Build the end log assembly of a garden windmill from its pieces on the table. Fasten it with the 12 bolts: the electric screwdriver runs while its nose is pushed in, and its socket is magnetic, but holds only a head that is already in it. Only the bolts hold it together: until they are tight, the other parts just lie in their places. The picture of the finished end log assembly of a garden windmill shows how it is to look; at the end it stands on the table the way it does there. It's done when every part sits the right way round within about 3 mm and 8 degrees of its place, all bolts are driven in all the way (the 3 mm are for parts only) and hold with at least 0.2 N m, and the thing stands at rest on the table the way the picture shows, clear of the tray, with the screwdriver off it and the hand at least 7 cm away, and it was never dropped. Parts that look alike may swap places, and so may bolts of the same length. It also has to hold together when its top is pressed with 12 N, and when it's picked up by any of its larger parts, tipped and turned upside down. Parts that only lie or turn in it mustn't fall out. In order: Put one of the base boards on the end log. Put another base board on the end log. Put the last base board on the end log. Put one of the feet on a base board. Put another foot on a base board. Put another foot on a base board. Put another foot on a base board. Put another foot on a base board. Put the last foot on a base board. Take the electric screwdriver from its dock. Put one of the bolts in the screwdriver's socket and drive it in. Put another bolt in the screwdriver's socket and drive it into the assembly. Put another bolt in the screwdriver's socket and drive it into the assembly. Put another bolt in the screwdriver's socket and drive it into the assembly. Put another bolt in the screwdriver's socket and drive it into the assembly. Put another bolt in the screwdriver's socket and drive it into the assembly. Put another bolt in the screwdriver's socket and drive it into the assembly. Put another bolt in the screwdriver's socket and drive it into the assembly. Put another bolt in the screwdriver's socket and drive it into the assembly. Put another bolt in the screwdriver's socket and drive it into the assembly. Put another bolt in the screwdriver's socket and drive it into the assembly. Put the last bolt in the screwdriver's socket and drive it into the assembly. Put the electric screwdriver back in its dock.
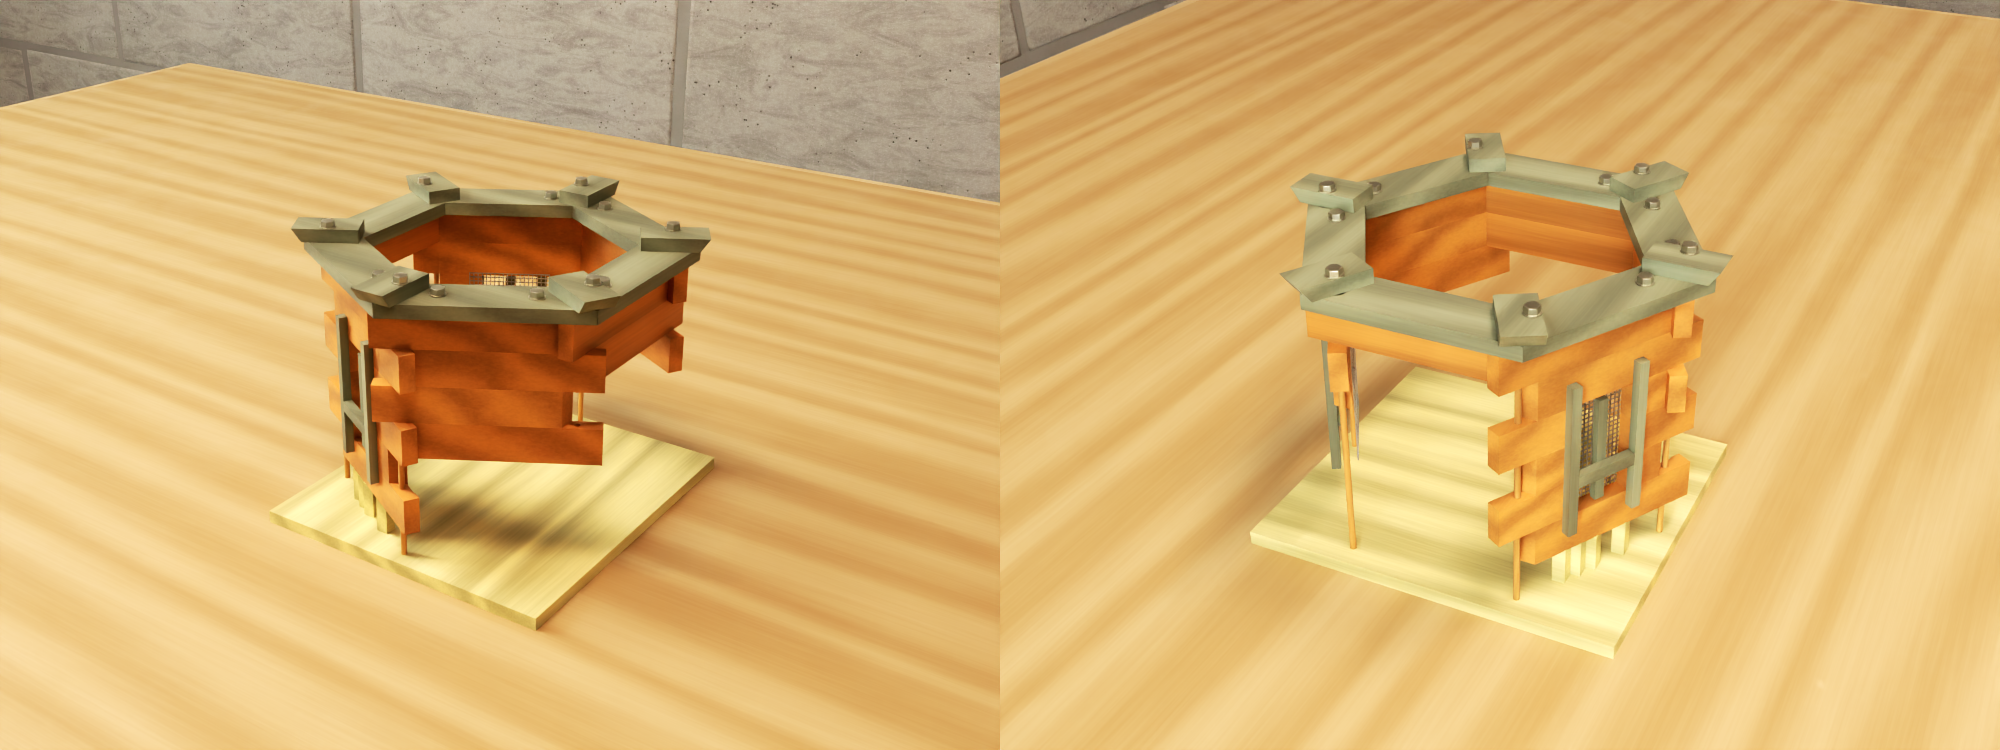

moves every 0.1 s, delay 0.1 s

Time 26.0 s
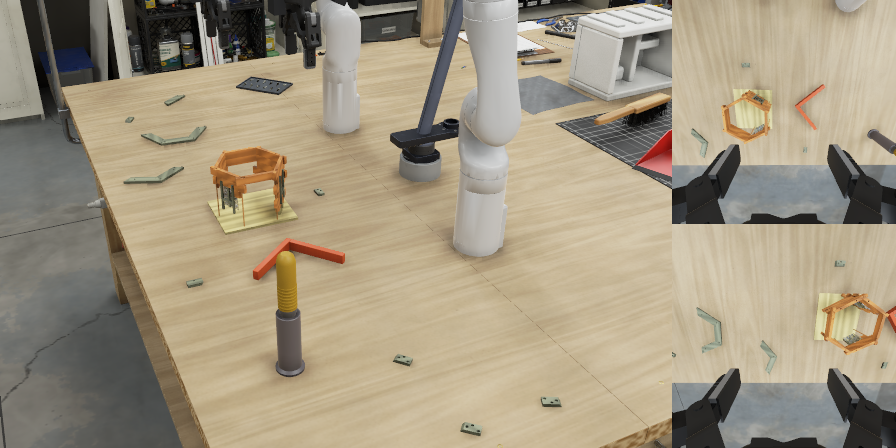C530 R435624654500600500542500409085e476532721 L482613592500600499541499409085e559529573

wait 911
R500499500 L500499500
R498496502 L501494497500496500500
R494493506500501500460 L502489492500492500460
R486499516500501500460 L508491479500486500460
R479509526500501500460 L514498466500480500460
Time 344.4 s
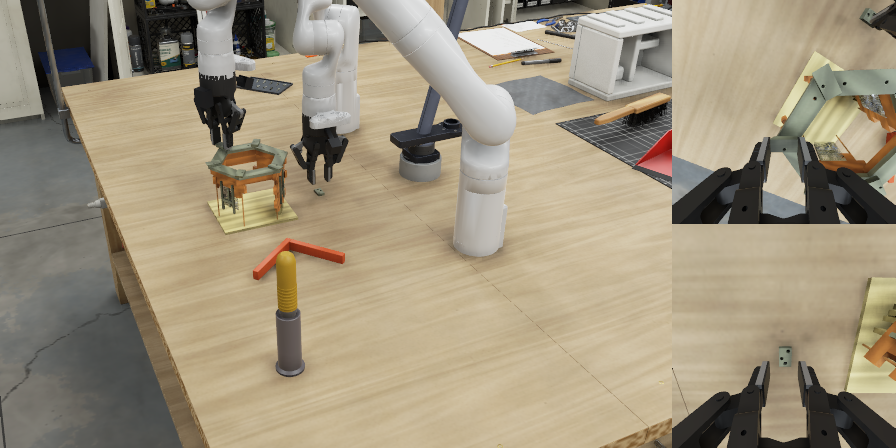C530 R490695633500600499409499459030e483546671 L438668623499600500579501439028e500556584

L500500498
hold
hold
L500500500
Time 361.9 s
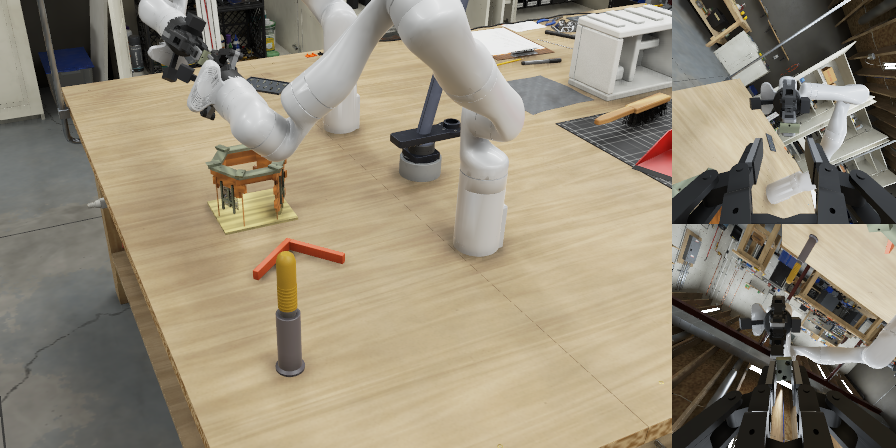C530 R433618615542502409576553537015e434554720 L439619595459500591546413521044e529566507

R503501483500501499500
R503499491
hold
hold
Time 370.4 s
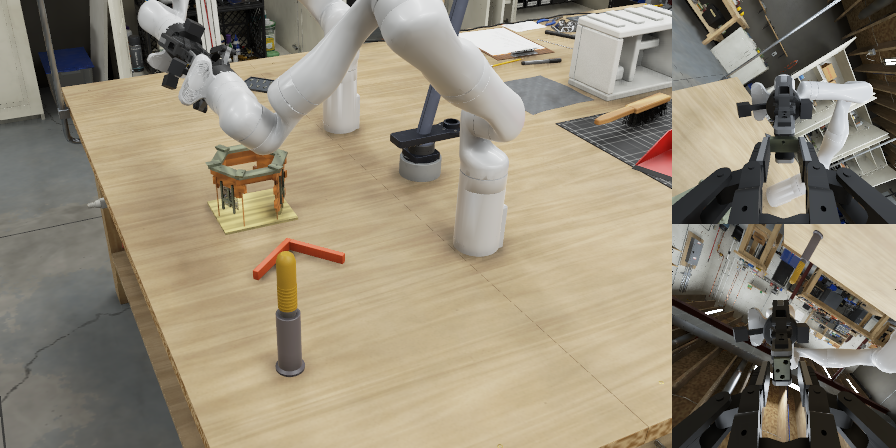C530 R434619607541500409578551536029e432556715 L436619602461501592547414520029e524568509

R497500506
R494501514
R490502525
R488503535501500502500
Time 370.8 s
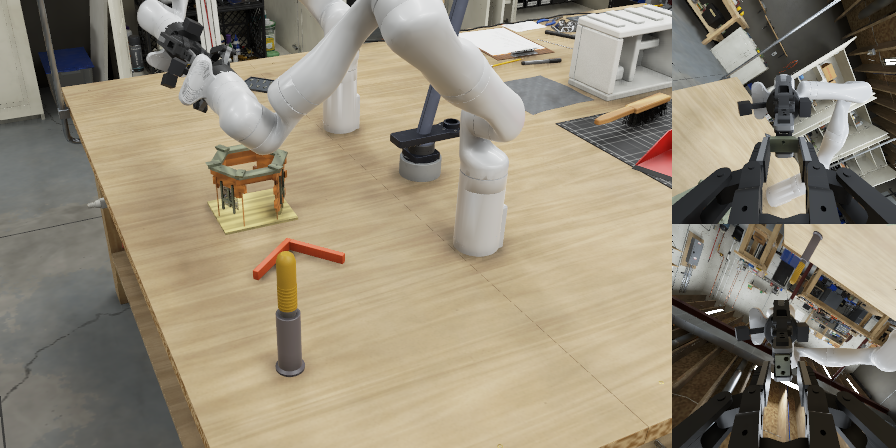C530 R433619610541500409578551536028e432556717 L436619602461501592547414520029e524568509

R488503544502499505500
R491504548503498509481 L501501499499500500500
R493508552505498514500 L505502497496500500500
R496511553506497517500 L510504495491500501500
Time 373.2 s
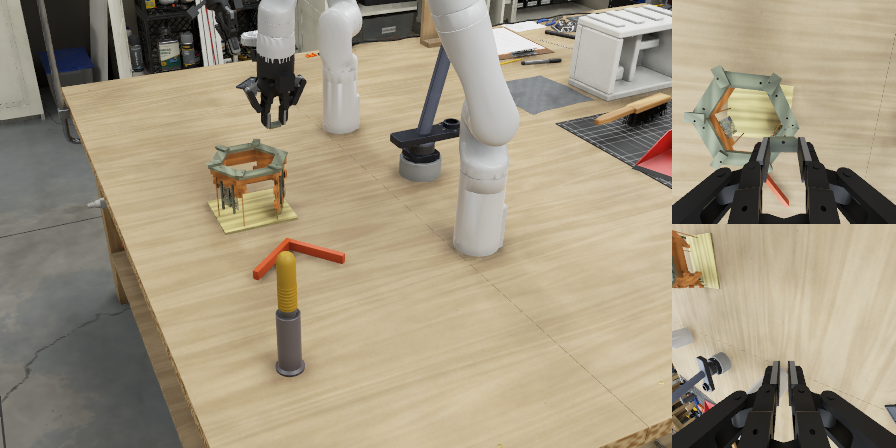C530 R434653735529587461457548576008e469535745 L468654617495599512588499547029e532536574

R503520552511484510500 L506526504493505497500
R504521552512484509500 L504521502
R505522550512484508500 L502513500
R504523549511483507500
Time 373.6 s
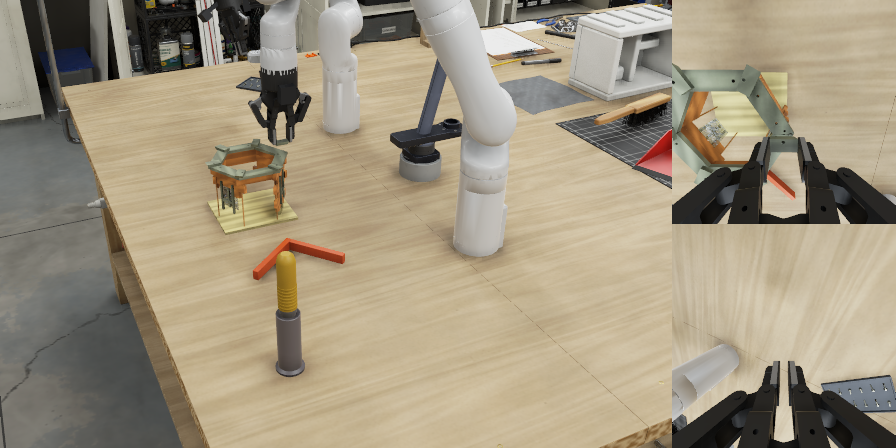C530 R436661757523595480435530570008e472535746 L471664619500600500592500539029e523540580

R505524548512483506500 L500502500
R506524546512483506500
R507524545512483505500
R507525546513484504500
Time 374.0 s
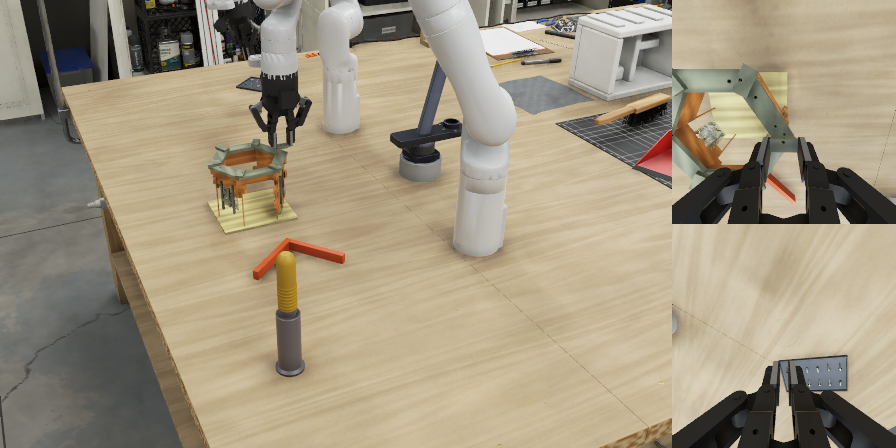C530 R438671778516599500417514555008e472535749 L471666619499600501592500539029e522540580

R505528545513485504500
R505530543511487503500
R504532536508489502500
R503531525505493501500
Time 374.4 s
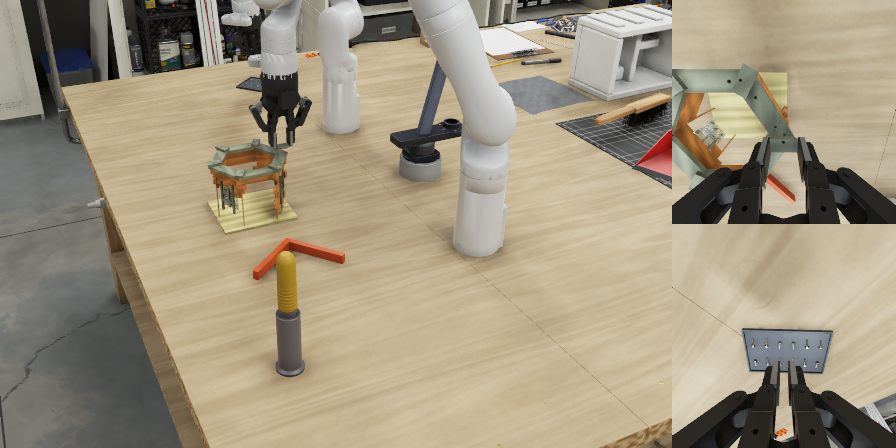C530 R441681795511598518408503539008e467538754 L471666619499600501592500539029e522540580

R501527514503497501500
R500519506
R499512502
R499506500
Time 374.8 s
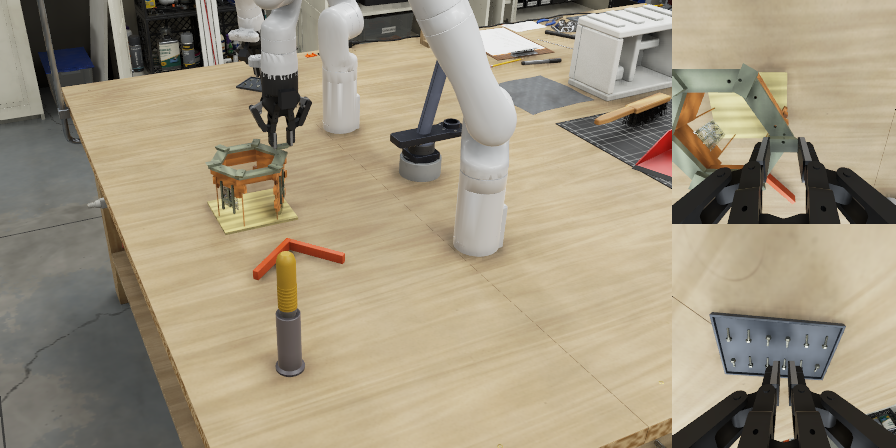C530 R442694805508597524405500531008e458545761 L471666619499600501592500539029e522540580

hold
hold
hold
hold
hold
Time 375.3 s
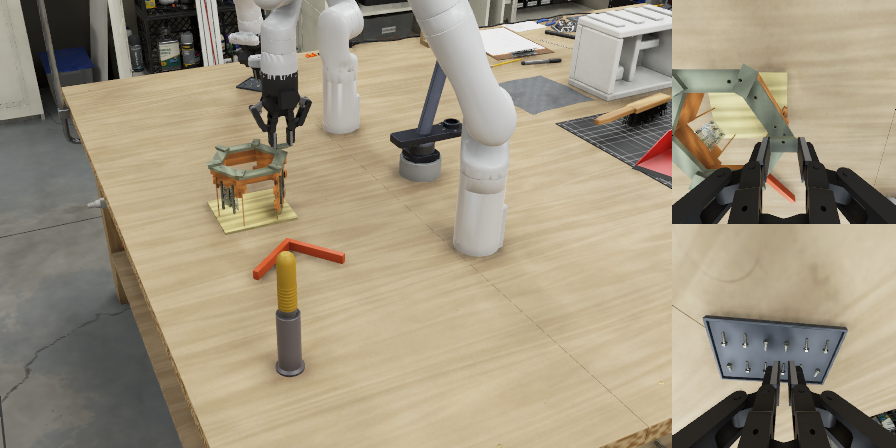C530 R442695805507597525405499531008e456545761 L471666619499600501592500539029e522540580

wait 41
L500502499
L500504498499500500500
L501505498
L501504500
L500503500
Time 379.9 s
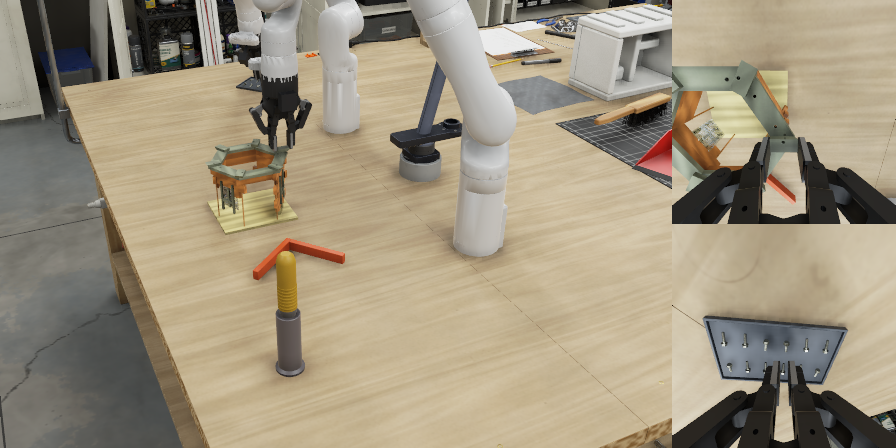C530 R442695805507597525405499531008e456545761 L471667619500600500592500539029e522541580

hold
L500500500
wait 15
L500501501499500500500
hold
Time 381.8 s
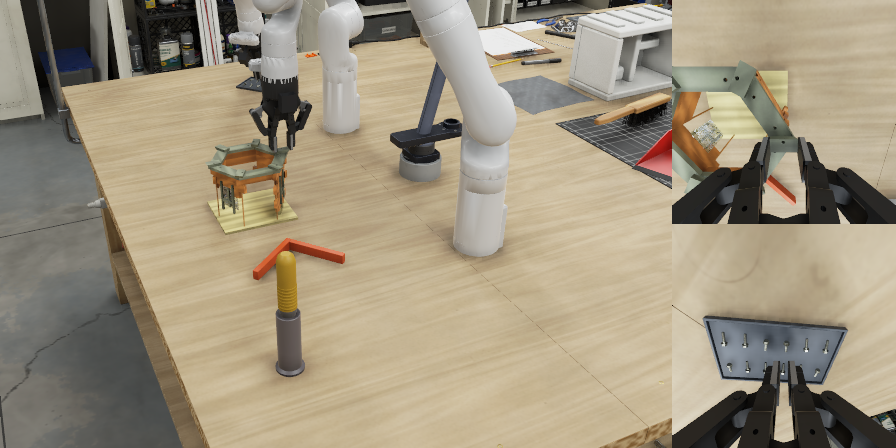C530 R442695805507597525405499531008e456545761 L471668619499600500592500539029e521541580

L500500500
hold
hold
hold
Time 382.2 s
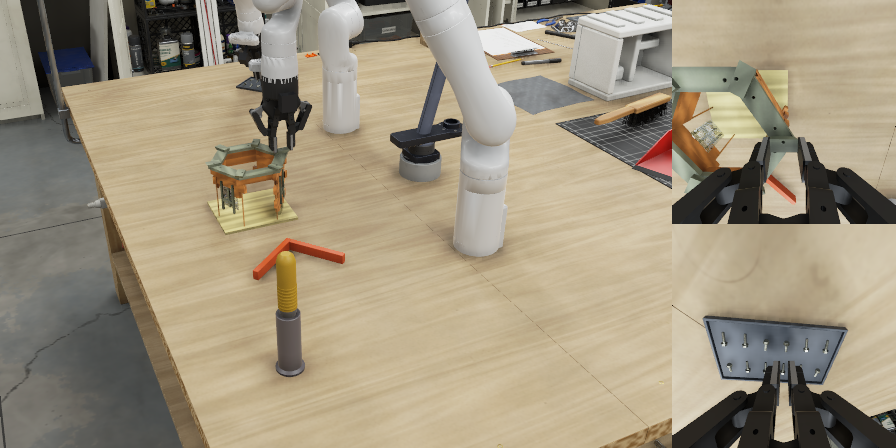C530 R442695805507597525405499531008e456545761 L471668619499600499592501539029e521541581

hold
hold
hold
hold
hold
hold
hold
hold
hold
hold
hold
L500501501
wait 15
L500501499
L500502499
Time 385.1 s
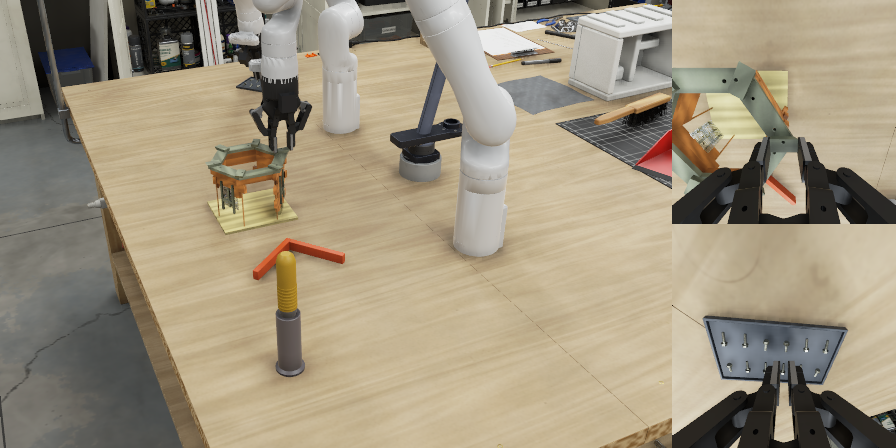C530 R442695805507597525405499531008e456545761 L471668619499600499592501539029e521541581

hold
L500502500
hold
hold
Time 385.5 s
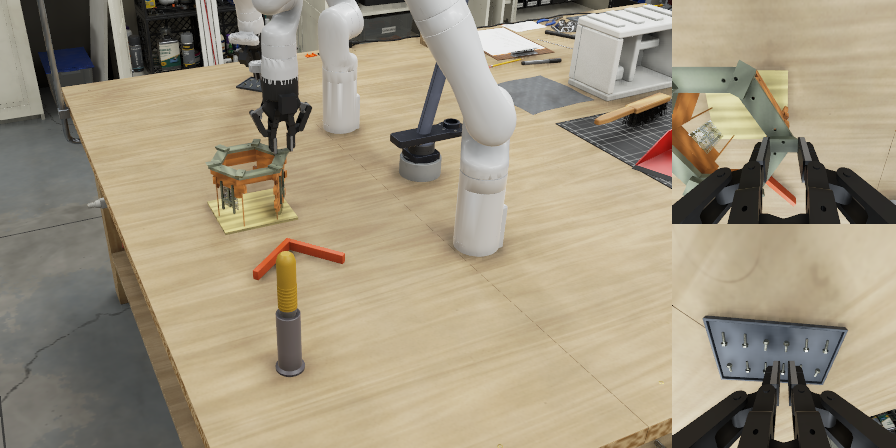C530 R442695805507597525405499531008e456545761 L471669619499600499592501539029e521541581

hold
hold
hold
hold
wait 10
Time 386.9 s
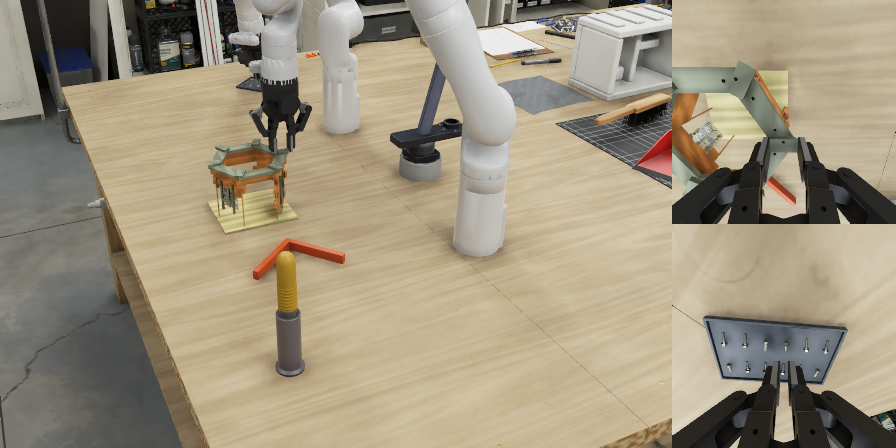C530 R442695805507597525405499531008e456545761 L471669619499600499592501539029e521541581

hold
hold
hold
hold
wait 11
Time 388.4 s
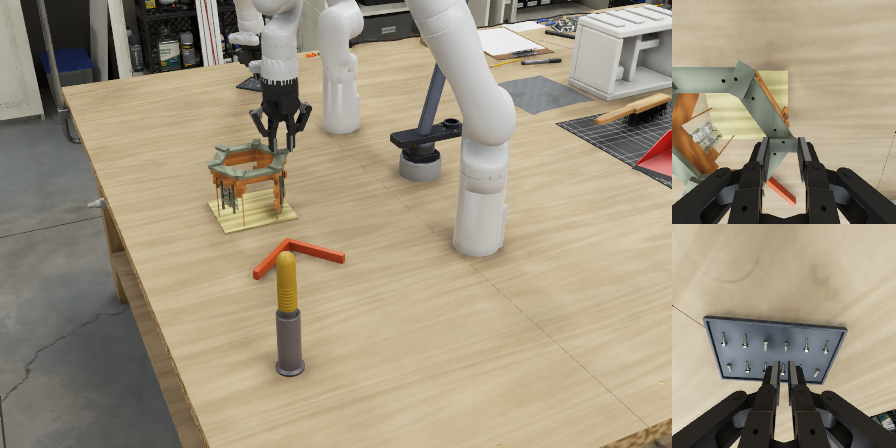C530 R442695805507597525405499531008e456545761 L471669619499600499592501539029e521541581

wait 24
L500501500500500500514
L500501500500500500511
hold
hold
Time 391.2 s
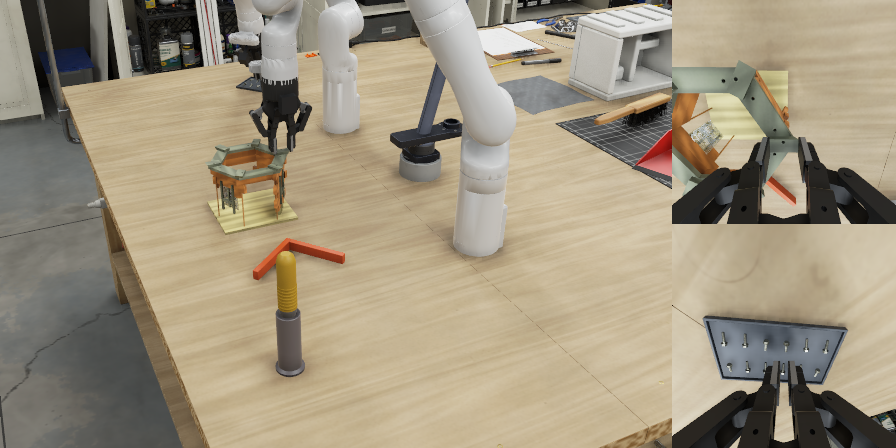C530 R442695805507597525405499531008e456545761 L471669619499600499592501539038e521541581

hold
hold
L500498500
L500492500
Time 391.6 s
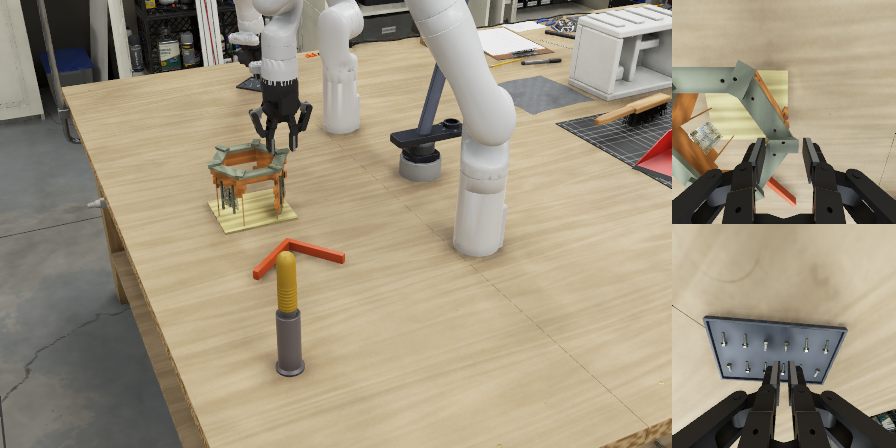C530 R442695805507597525405499531008e456545761 L471669619499600499592501539040e520541581

L500484499500499500500
L499474493500497500500
L500468484500494500511
L501463471500489500500
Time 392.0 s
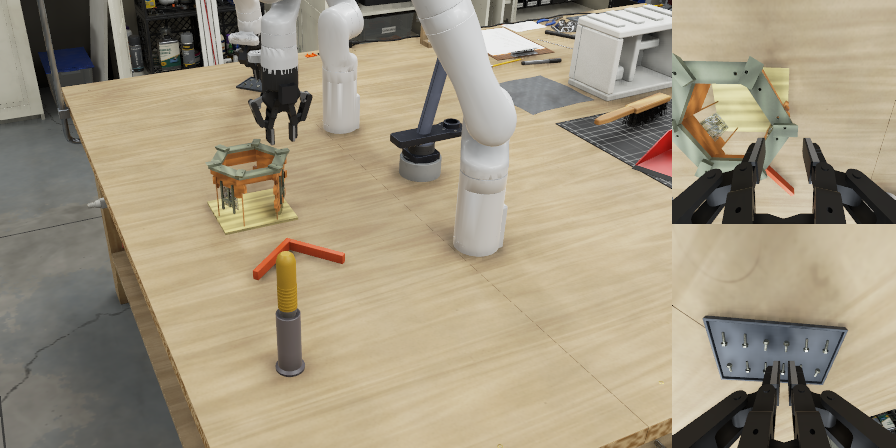C530 R442695805507597525405499531008e456545761 L471661617499600499591501542040e524539580

L503465460500484500500
L504471454501480500500
L505478453501479499500
L504482451500479499500
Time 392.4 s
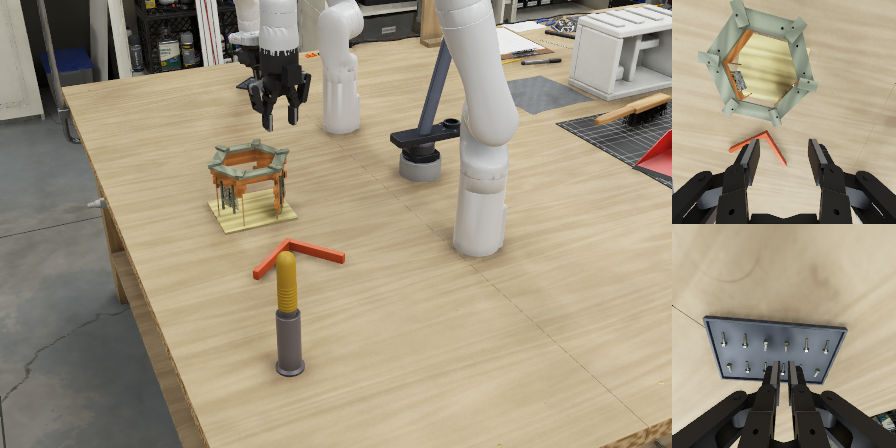C530 R442695805507597524405499531008e456545761 L472647600499600500578501563051e537534574

L503483450500479499500
L503486450500479499500
L502488449500479500500
L503488450500478500500
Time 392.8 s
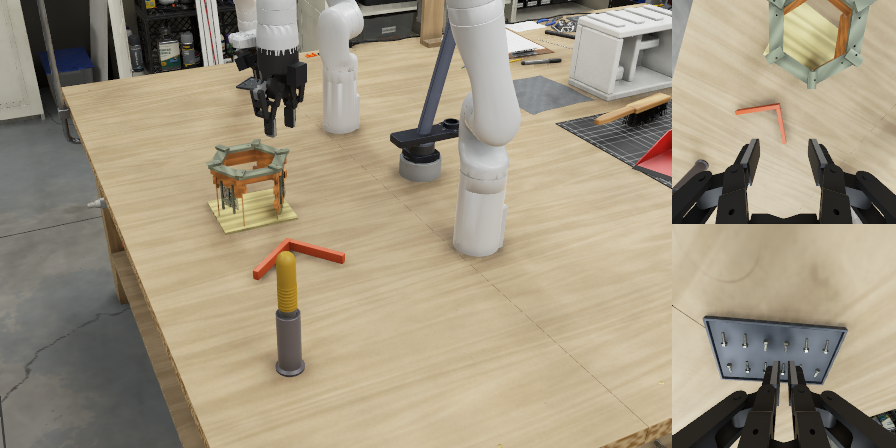C530 R442695805507597524405499531008e456545761 L474641579500600500555500583051e545532571

L504488448500478500500
L506489448500479499500
L505490447500479500500
L505491446500479500500
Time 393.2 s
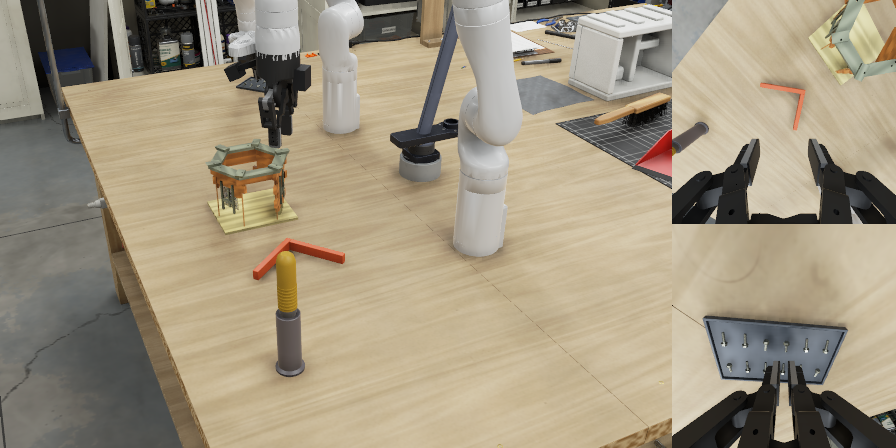C530 R442695805507597525405499531008e456545761 L475636557499600500526500597051e549531568

L505492445500479499500
L505493447500479499500
L504495448500479500500
L504498448499479500500
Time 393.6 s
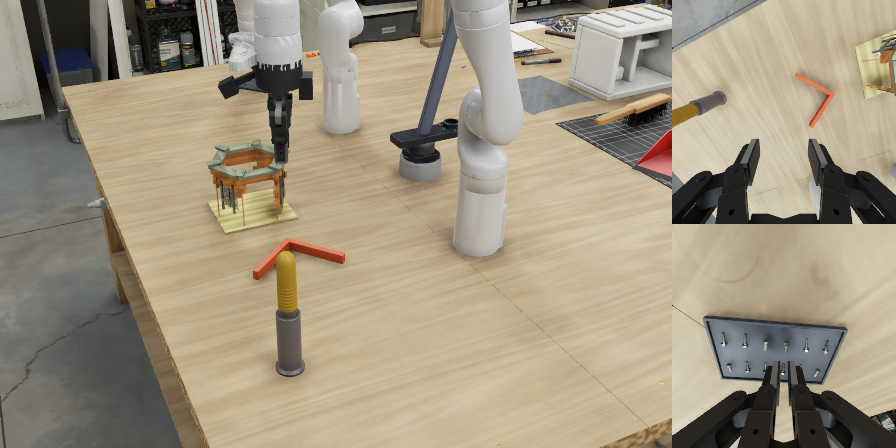C530 R442695805507597525405499531008e456545761 L477632535500600500495500600051e548532564

L504500448499479500500
L504500449500479500500
L504499449500478500500
L504502449500479500500
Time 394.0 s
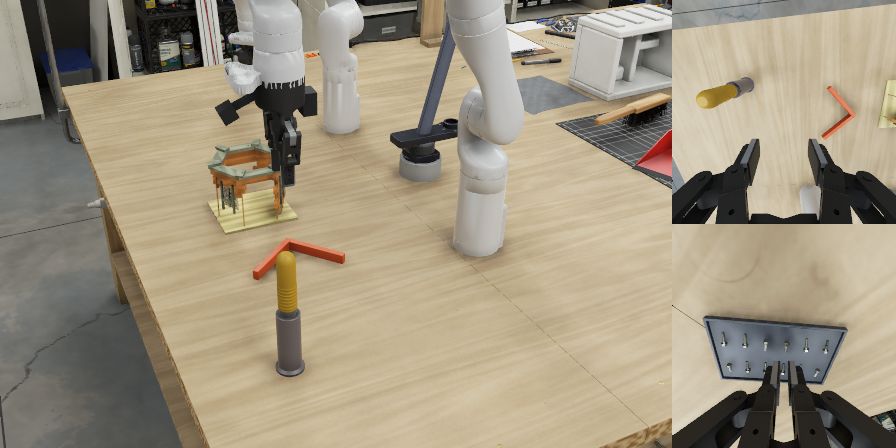C530 R442695805507597525405499531008e456545761 L479632513499600500464500593051e542534557

L505506449500480499500
L505510451500482500500
L503515458500485500500
L502519468499490500500
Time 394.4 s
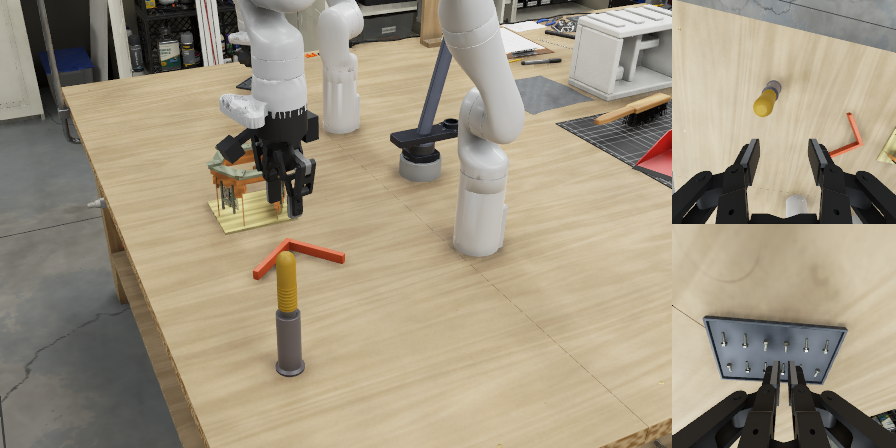C530 R442695805507597525405499531008e456545761 L480635492500600500439500579051e535539547

L501521481
L500516492499499500500
L500510498
L499504501
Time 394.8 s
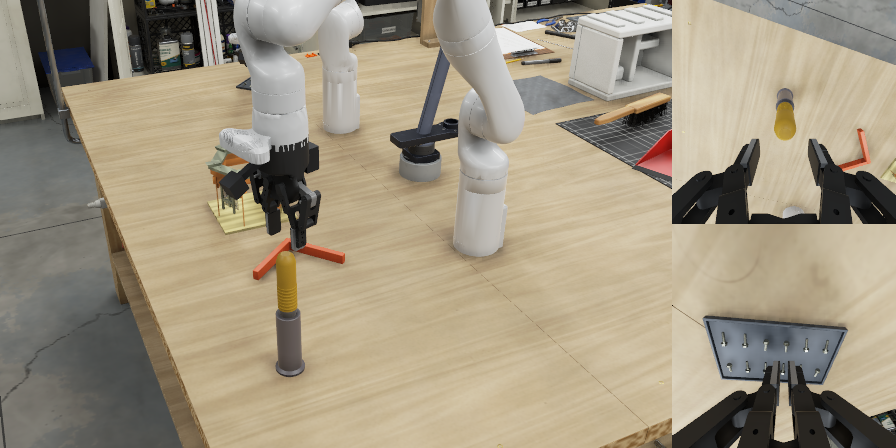C530 R442695805507597525405499531008e456545761 L481642485501600500434500575051e531543541

L500501501500500501500
hold
hold
hold
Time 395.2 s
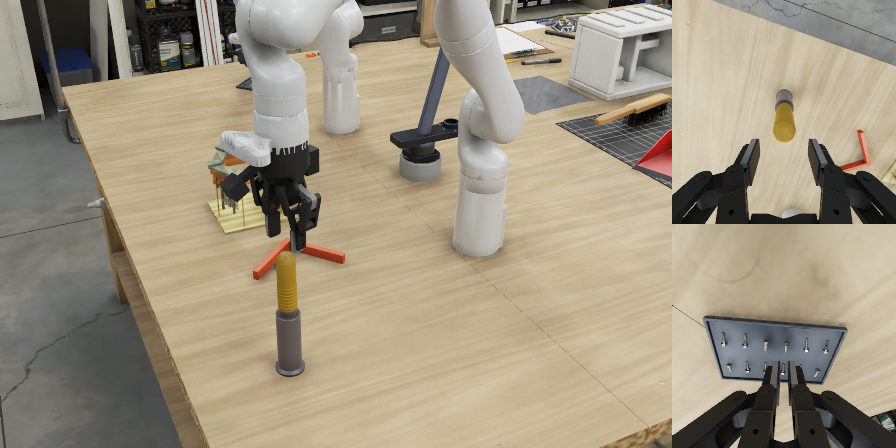C530 R442695805507597525405499531008e456545761 L481643485500600500434500575051e531543541

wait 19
L500504500
L499510500
L499520499
L499527499
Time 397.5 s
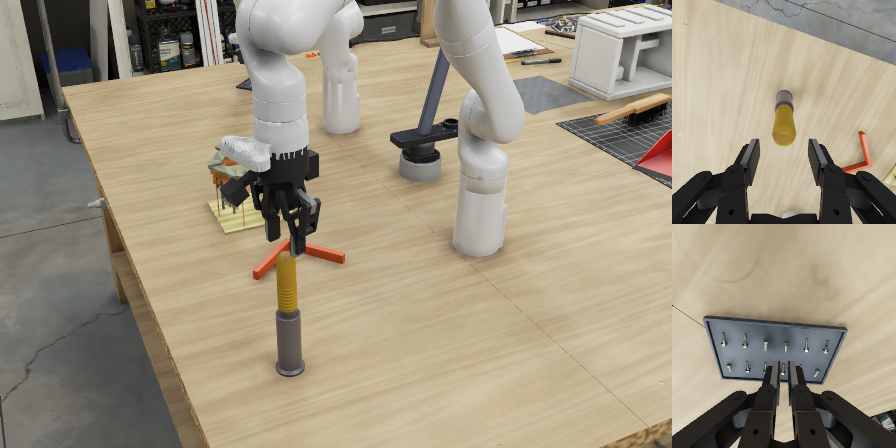C530 R442695805507597525405499531008e456545761 L480646485500600500434500575051e531543541

L500531499
L500530500
L501525501
L500518501
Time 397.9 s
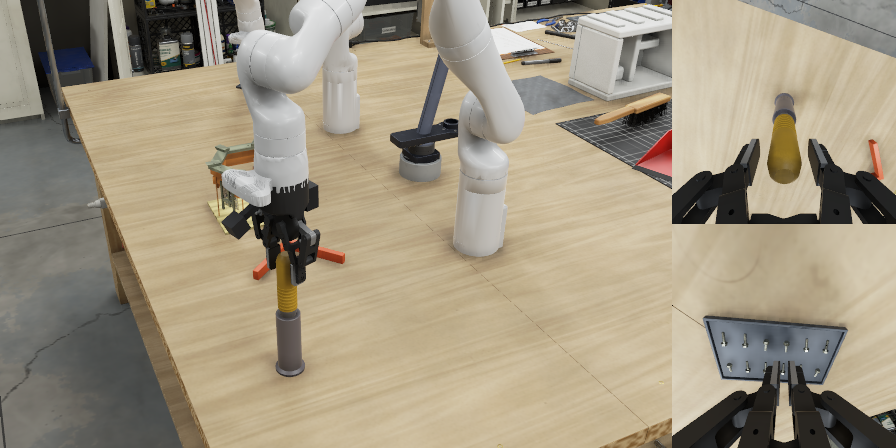C530 R442695805507597525405499531008e456545761 L480658485500600500434500575051e528546538

L500511501
hold
L500500500
L500499500500500500460
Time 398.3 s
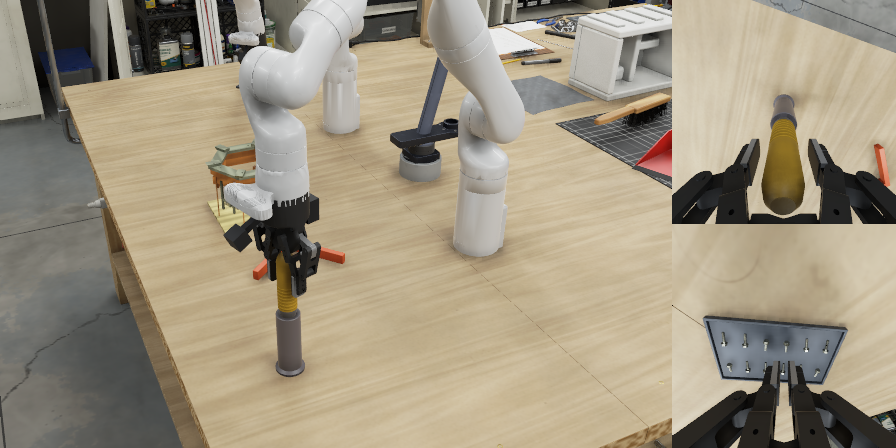C530 R442695805507597525405499531008e456545761 L480662485500600500434500575051e526547537

L500500500500500500460
L500500500500500500460
L500500500500500500461
hold
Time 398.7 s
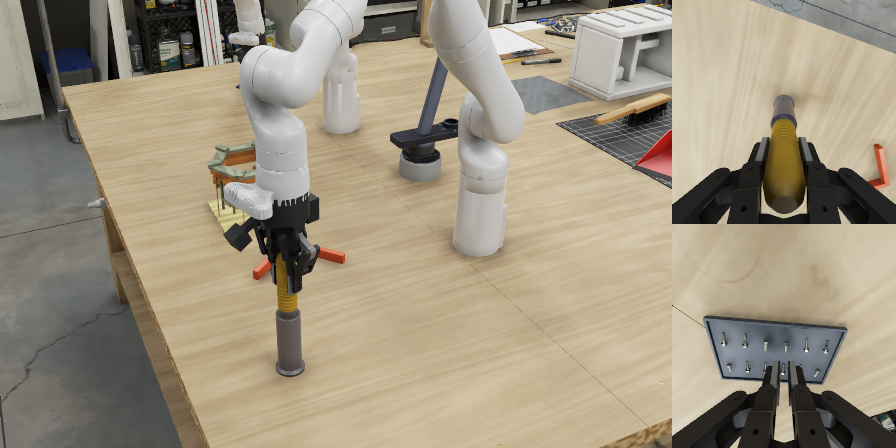C530 R442695805507597525405499531008e456545761 L480662485500600500434500575030e527547537

hold
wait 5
L500497500
L500491500
L500479500
